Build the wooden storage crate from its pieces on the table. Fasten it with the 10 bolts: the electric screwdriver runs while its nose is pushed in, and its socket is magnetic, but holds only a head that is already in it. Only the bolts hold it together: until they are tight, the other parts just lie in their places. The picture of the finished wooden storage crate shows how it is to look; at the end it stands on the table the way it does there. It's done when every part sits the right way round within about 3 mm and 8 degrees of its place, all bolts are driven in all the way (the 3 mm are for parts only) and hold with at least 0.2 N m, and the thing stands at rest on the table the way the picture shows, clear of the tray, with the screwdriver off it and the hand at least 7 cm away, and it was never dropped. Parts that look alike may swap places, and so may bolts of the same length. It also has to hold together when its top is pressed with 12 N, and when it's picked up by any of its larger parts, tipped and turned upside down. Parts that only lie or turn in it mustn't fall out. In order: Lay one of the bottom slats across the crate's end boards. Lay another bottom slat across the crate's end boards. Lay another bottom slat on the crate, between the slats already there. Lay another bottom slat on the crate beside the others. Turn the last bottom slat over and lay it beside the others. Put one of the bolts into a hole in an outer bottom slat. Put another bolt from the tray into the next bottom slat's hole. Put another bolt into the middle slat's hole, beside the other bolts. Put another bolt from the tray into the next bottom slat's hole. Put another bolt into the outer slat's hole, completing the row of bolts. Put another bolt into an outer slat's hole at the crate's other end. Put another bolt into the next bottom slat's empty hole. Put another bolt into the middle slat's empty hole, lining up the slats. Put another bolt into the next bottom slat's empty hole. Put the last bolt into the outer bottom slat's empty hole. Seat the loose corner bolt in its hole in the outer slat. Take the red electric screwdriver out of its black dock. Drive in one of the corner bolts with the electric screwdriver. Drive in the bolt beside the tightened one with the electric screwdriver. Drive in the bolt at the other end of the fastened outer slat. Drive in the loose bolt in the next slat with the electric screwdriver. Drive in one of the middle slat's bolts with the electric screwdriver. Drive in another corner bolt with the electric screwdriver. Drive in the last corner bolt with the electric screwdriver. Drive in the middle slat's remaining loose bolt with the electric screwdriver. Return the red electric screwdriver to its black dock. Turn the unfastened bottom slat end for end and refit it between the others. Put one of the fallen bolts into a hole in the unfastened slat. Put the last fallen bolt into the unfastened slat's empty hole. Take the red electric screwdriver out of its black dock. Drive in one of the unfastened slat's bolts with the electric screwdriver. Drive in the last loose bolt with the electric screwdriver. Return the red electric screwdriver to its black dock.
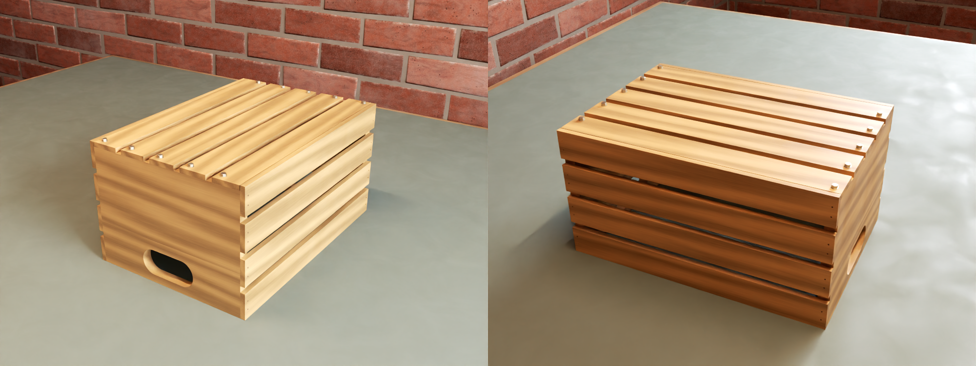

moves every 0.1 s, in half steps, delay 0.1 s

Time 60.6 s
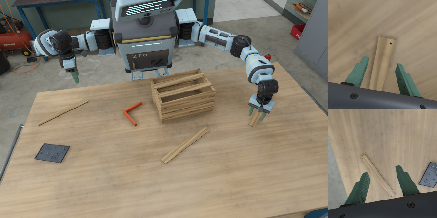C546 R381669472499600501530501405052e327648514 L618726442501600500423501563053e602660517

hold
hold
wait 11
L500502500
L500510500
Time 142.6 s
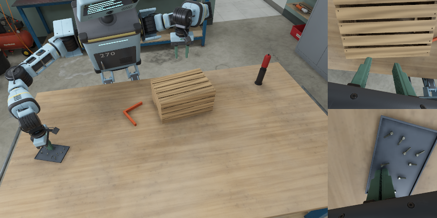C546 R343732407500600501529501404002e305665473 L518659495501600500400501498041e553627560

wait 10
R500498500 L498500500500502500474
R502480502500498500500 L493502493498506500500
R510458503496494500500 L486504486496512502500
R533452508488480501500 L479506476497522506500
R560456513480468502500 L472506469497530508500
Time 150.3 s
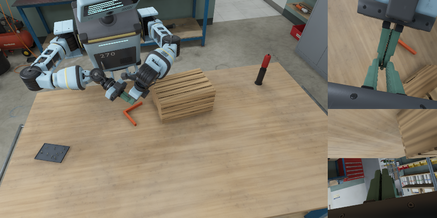C546 R455686438577547457548501588002e336656458 L455682439459589521547501588015e505644498

hold
hold
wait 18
R500500500500500500515
R500500500500500500514
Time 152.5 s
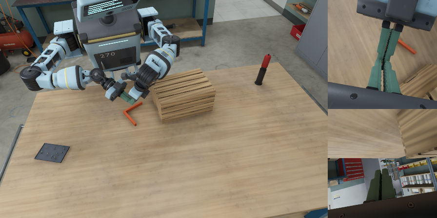C546 R455686438577547457548501588002e336656458 L455682439459589522547501588006e504644498

hold
hold
R492496503 L506492501
R475488509500502500500 L521478506
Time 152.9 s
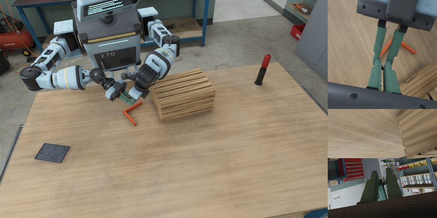C546 R455686439577547458548501588016e336656458 L455682439459589522547501588006e504644498

R459488507502514504500 L543476519498500498500
R449500496505530507500 L565488543497500494500
R448510484507542509500 L582500561497500492500e597498555
R449516478509548511500e514494496 L587506568497500492500
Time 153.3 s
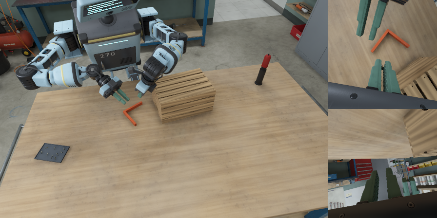C546 R445685439568551447561501579016e332654459 L466678445461590520547501588006e514643502

R449518476509550511496 L587506568497500492500
R449516476509550509500 L586504566495500493500
R449522480511550509500 L587508568497500492500
R449518480513550507500 L587504568497500492500
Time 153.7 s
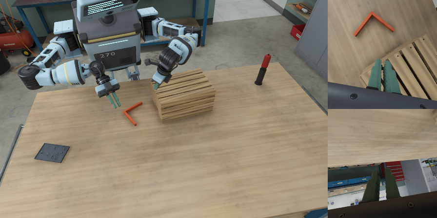C546 R435688435545558432583501556012e335654458 L483680459466593517547502588006e534643517

R449518480513550505500 L587506568497500492500e557502578
R450520482513550505500 L584506567497500492500
R450520482513550505500 L584506567497502490500
R448522484514548502500 L586508566497502490500
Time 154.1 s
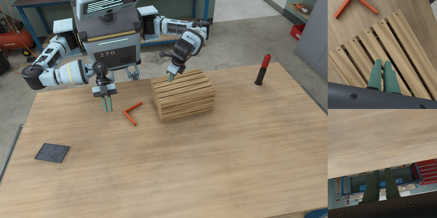C546 R422692430512567427599501517012e340654457 L504681476472595513547501588006e547644535

R448516484514548500500 L586504564497500492500
R450516486514550500500 L584504565497500492500
R452518487514550498500e512492497 L584504565495500493500e524500588
R452518487512548497500e505472495 L586504566495500493500
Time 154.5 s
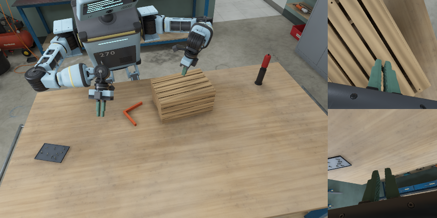C546 R411696427486575435598501480012e342656457 L523682490478597510548501588006e555646554

R452516487512548497500e502466498 L585504569497500492500
R452514487513548494500e500468500 L582504565497500490500
R452516487511548493500e496468502 L569510552497500492500
R452518489511548493500e494472503 L544520535500500496500
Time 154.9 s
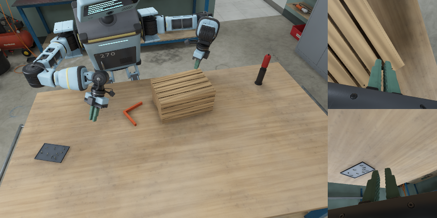C546 R401700425467581451584501445012e343650456 L542683505484598507547501588006e558647573

R456516487511548491500e494478503 L524524519
R456520489511548491500e492488501 L511528509500500498500
R456516489507548489500e488490501 L504522502
R458516489507548489500
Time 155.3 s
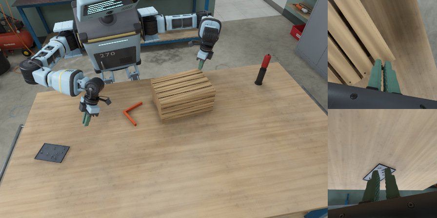C546 R392704422458587472558502419012e341645457 L546689509486599507548501588006e558649580

R460512487507548487500
R458520489507548487500
R460516487503548488500
R462516488503548488500e476510505
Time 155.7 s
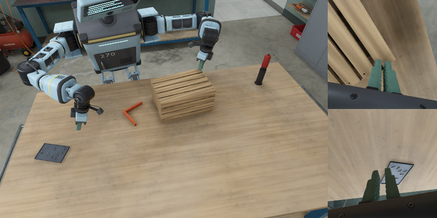C546 R383707419460591492524502403012e336648458 L546689509486599506548501588006e558649580

R460516487501548488500 Le500494500
R460516487499548488500
R462516484498548486500
R462520486498548486500
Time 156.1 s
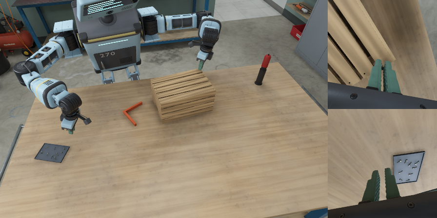C546 R375711416468595505487501401012e331649459 L546689509486599506548501588006e558649580

R462514484496548486500
R462516484495548489500
R462516482493548489500
R464516482493548489500
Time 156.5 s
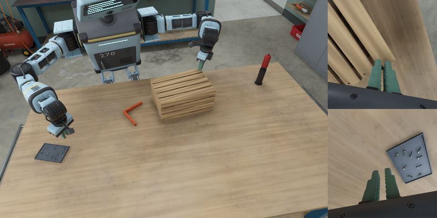C546 R368714413480597511456501410012e324653461 L546689509486599506548501588006e558649580

R464514482493548489500
R462516482491548489500
R461516480489548491500
R461516480489548493500
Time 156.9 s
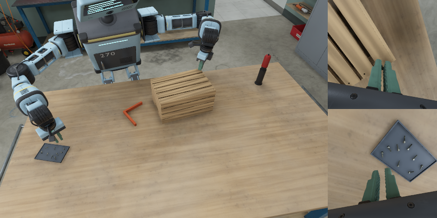C546 R359717408492599511426501432012e317656465 L546689509486599506547501588006e558649580

R463518480489546493500
R466524482489544495500
R472530485490534497500
R485534492494518499500
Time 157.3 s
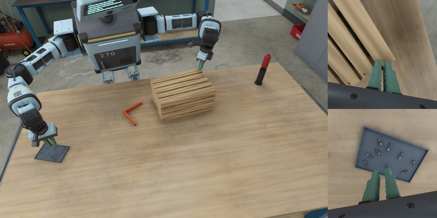C546 R350722403500600503406501466012e311658468 L546689509486599506547501588006e558649580

R494530497498506498500
hold
hold
hold
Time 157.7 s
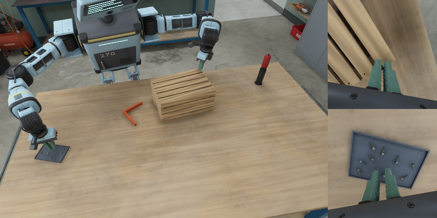C546 R349727402501600501404501471012e310661469 L546689509486599506547501588006e558649580

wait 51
L500502498
L500506498
L500510498
L500508500
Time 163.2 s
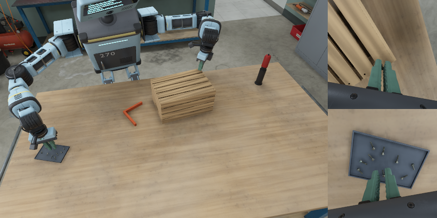C546 R349727402501600501404501470012e310661469 L546690508486599507547501588006e558649580

R500506500 L500506500
R500520500
R500526500 L500504500
R500520500
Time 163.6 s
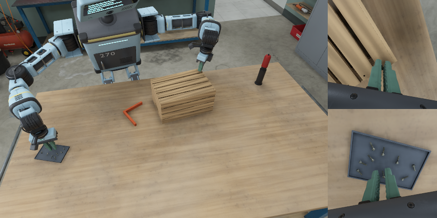C546 R349729402501600501404501470012e310661469 L546691508486599506547501588006e558649580

R500510500 L502504500
R500504500
R500504500 L500502500
R500502500500500500488
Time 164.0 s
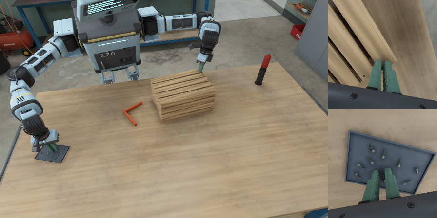C546 R349732402501600501404501470012e311663469 L547692508486599506548501588006e558649580

hold
hold
hold
hold
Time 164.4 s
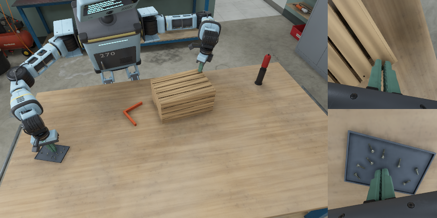C546 R349732402501600501404501471001e311663469 L546692508486599506548501588006e558649580

hold
hold
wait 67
L500502500
hold
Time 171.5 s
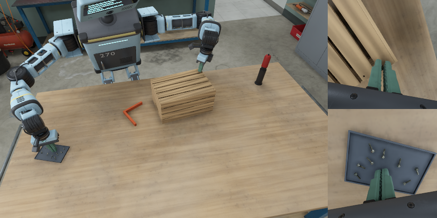C546 R349732402501600501404501470002e311663469 L547692508486599506548501588006e558649580

L500502500
L500502500500500500514
L500502500500500500510
hold
